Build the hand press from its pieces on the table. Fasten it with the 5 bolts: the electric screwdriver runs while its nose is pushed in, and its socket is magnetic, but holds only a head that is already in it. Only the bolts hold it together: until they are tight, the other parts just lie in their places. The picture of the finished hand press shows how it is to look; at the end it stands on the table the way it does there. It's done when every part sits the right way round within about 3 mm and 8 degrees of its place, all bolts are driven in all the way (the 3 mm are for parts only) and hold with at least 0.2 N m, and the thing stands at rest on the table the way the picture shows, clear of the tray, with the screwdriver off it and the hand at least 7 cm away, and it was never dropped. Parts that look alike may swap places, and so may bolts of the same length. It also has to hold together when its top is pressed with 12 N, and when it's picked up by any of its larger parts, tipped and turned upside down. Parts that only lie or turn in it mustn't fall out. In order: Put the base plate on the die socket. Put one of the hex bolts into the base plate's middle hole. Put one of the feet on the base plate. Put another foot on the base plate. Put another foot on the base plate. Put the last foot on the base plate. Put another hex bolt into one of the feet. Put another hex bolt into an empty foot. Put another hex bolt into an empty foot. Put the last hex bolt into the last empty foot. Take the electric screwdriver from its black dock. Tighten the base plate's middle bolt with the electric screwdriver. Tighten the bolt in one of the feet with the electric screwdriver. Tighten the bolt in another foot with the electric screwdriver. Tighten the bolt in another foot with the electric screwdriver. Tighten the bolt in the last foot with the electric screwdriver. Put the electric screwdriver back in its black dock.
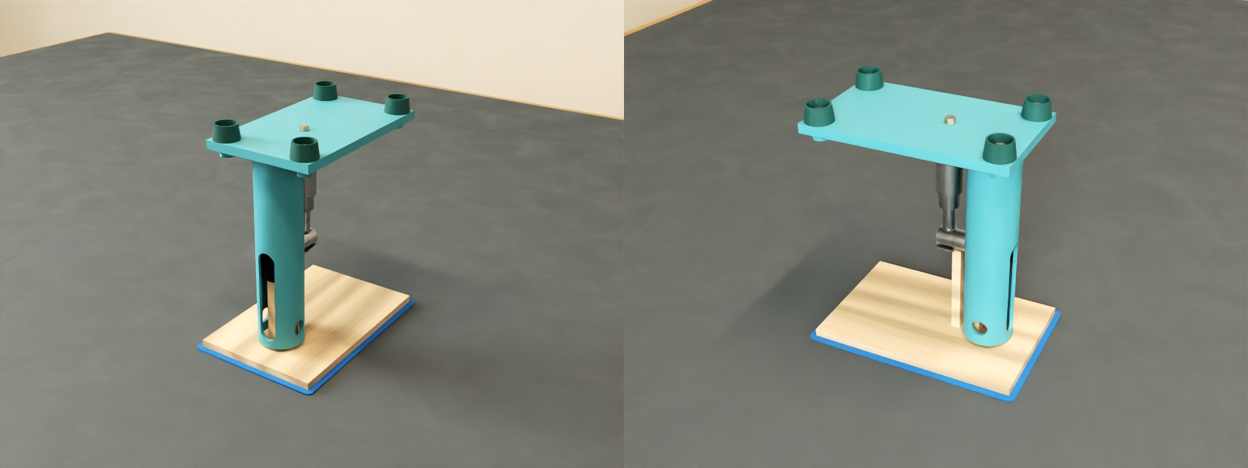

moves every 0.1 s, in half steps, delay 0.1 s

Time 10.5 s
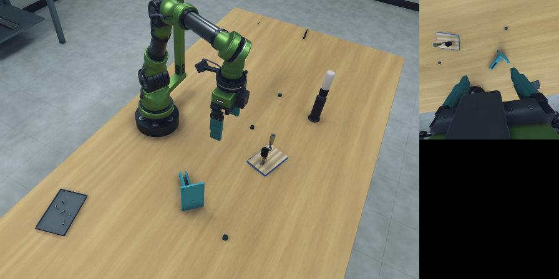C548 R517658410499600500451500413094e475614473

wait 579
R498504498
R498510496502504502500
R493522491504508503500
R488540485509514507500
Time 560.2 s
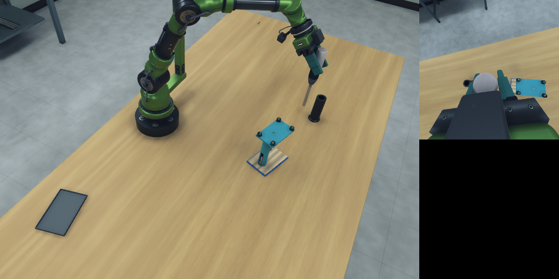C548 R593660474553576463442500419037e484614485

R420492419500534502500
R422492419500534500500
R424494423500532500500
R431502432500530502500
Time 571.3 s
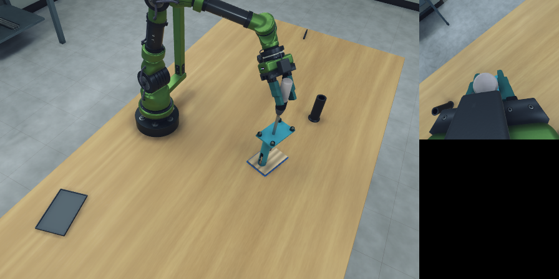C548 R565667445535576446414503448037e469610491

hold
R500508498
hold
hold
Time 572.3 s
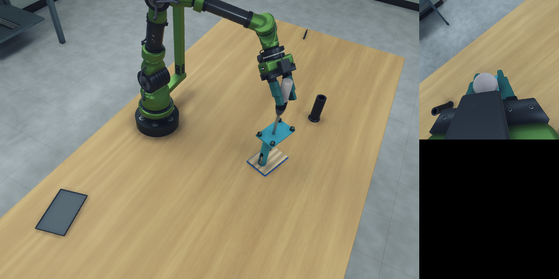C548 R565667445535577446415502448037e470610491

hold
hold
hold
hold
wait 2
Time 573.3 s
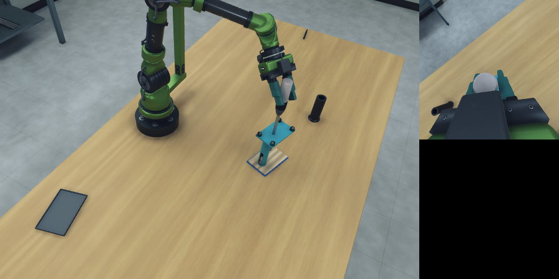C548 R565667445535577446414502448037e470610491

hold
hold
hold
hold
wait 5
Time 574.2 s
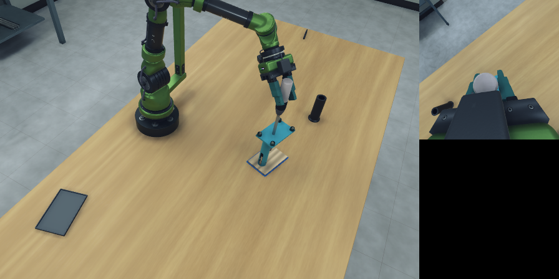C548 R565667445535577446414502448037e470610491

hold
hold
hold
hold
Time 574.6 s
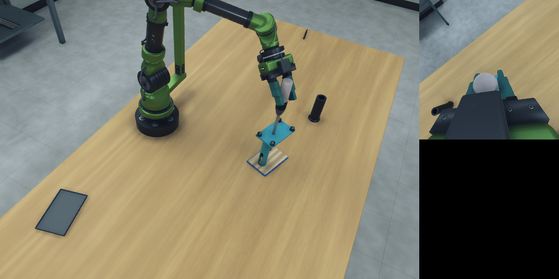C548 R565667445535577446414502448037e470610491

hold
hold
hold
hold
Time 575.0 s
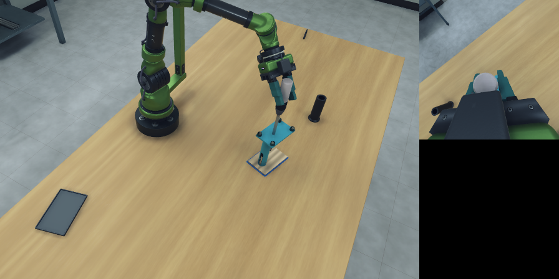C548 R565667445535577446414502448037e470610491

hold
hold
hold
hold
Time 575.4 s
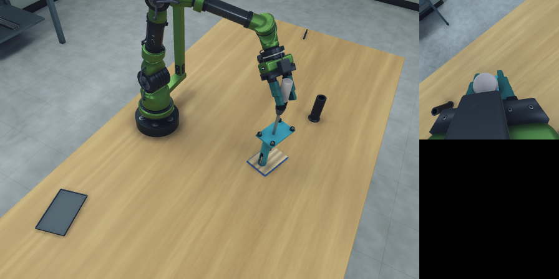C548 R565667445535577446414502448037e470610491

hold
hold
hold
hold
hold
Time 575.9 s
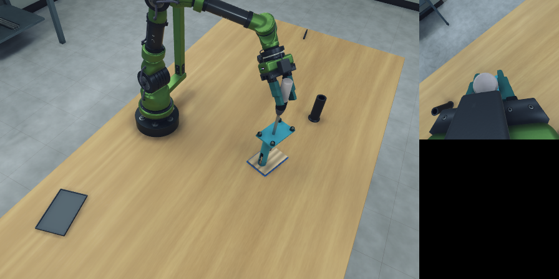C548 R565667445535576446414502448037e470610491

hold
hold
hold
hold
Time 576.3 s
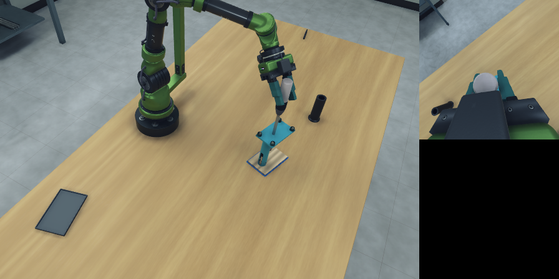C548 R565667445535576446414502448037e470610491

hold
hold
hold
hold
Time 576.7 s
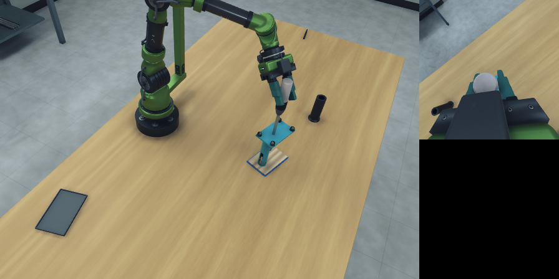C548 R565667445535576446414502448037e470610491

hold
hold
hold
hold
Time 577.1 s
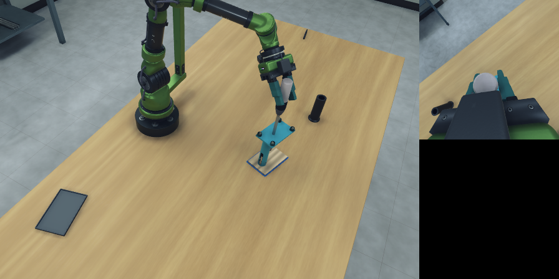C548 R565667445535576446414502448037e470610491

hold
hold
hold
hold
hold
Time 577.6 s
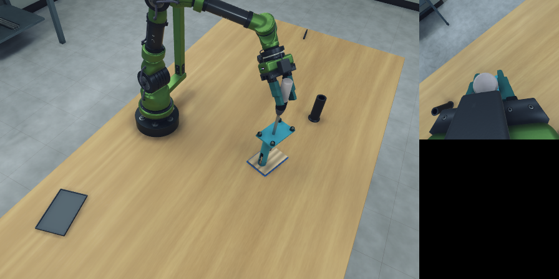C548 R565667445535576446414502448037e470610491

hold
hold
hold
hold
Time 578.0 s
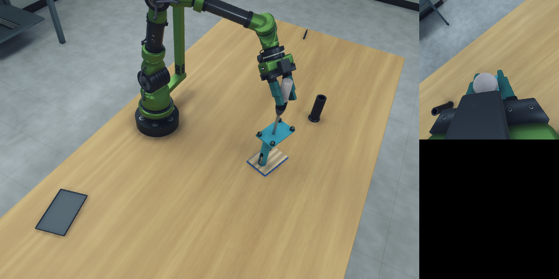C548 R565667445535576446414502448037e470610491

hold
hold
hold
hold
hold
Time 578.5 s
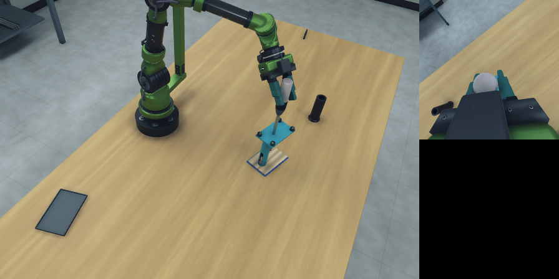C548 R565667445535576446414502448037e470610491

hold
hold
hold
hold
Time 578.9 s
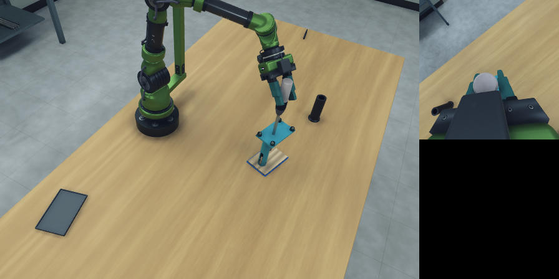C548 R565667445535576446414502448037e470610491

hold
hold
hold
hold
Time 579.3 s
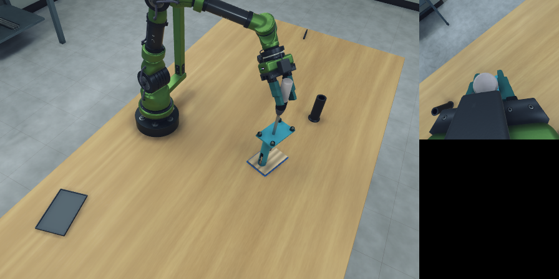C548 R565667445535576446414502448037e470610491

hold
hold
hold
hold
hold
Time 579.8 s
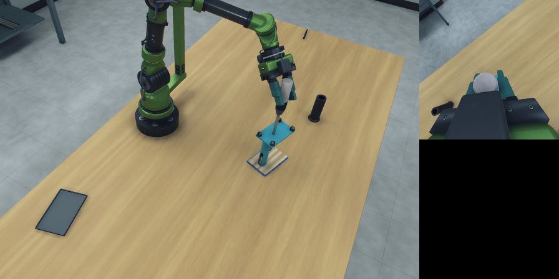C548 R565667445535576446414502448037e470610491

hold
hold
hold
hold
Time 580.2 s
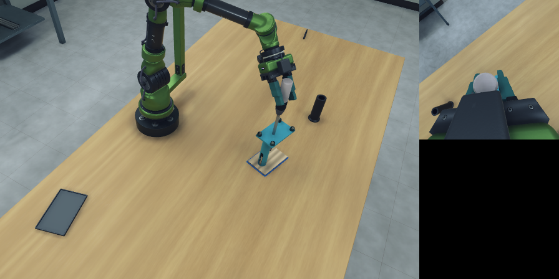C548 R565667445535576446414502448037e470610491

hold
hold
hold
hold
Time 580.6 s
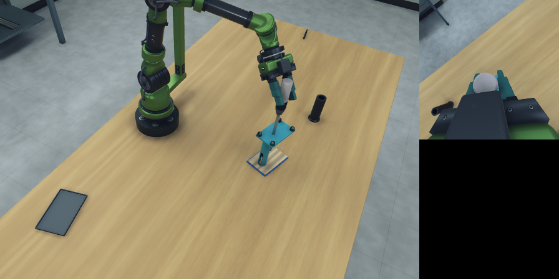C548 R565667445535576446414502448037e470610491

hold
hold
hold
hold
hold
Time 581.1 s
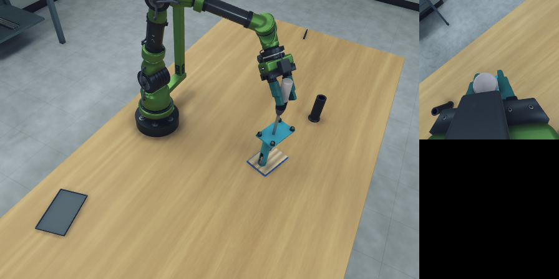C548 R565667445535576446414502448037e470610491

hold
hold
hold
hold
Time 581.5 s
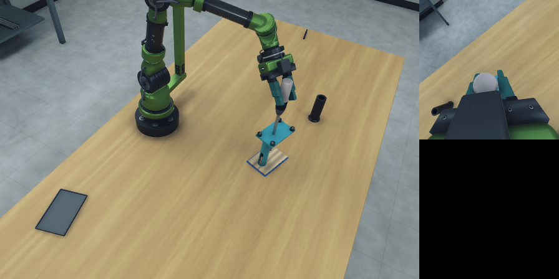C548 R565667445535576446414502448037e470610491

hold
hold
hold
hold
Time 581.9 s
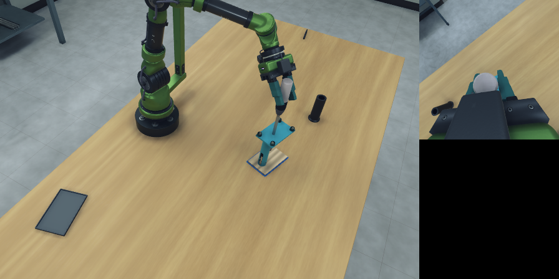C548 R565667445535576446414502448037e470610491

hold
hold
hold
hold
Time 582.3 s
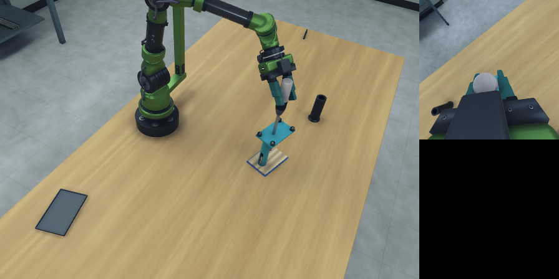C548 R565667445535576446414502448037e470610491

hold
hold
hold
hold
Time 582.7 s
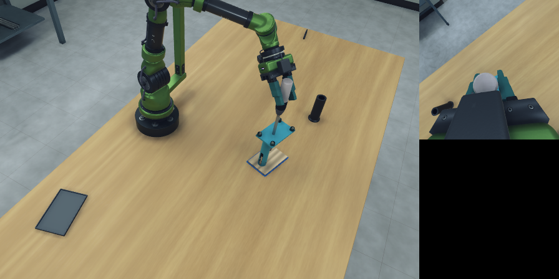C548 R565667445535576446414502448037e470610491

hold
hold
hold
hold
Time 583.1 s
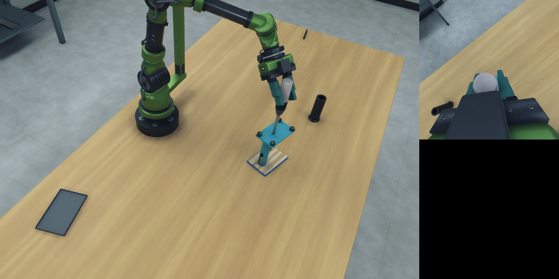C548 R565667445535576446414502448037e470610491

hold
hold
hold
hold
hold
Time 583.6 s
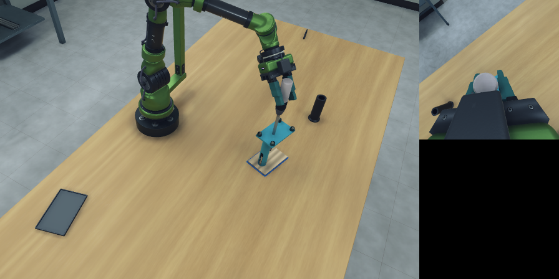C548 R565667445535576446414502448037e470610491

hold
R500504500
R500494500
R500482500
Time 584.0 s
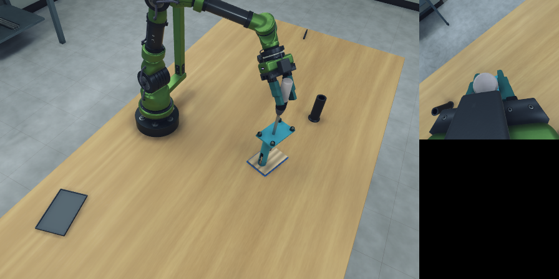C548 R565667445535576446414502448037e470610491

R500472500
R498464500
R492478499
R486490498
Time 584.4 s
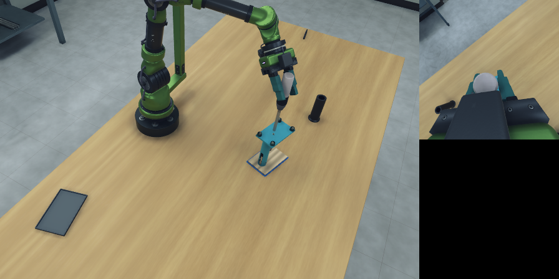C548 R565661445535577446414503448037e468610492

R473496495
R459496495
R455498493
R459502495
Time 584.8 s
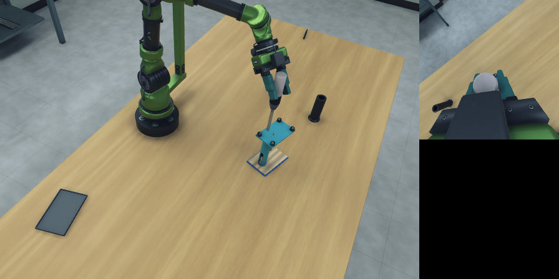C548 R557661444535576446414503448037e462610497

R473508497
R490510499
hold
hold
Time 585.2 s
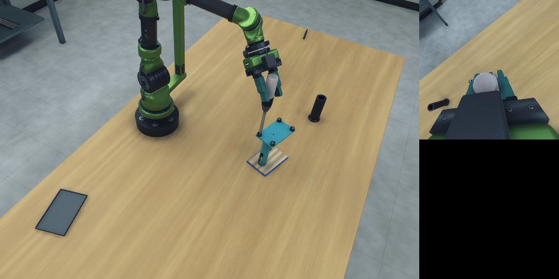C548 R554663443535577446414502448037e460610499

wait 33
R498500500
R500502500
R500502500
R500504500
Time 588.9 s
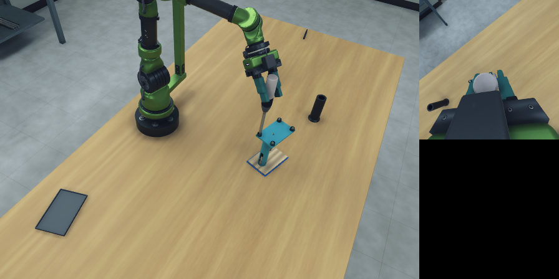C548 R554663443535577446414502448037e460610499

hold
R500504500
hold
R500502500
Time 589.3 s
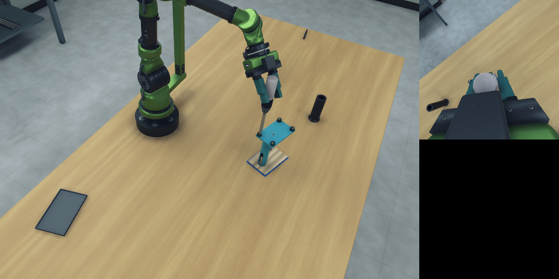C548 R554664443535577446414502448037e460610499

R496504500
R494504503
R492504503
hold
